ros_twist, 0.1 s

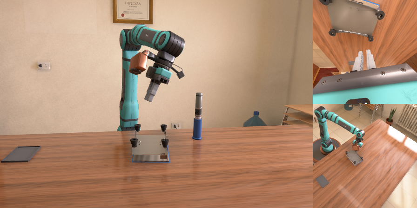R 624 -240 235, -8 -40 -91, 98 -18 -1, 11. Base. Camera 1427 -802 418, -78 58 -21, 59 80 2

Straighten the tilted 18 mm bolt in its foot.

twist: {linear: {x: 0.069, y: 0.023, z: -0.077}, angular: {x: 0.39, y: -0.22, z: -1.20}}
gripper: {position: 0.011}
cmd_vel: {linear: {x: 0.000, y: 0.000}, angular: {z: 0.00}}
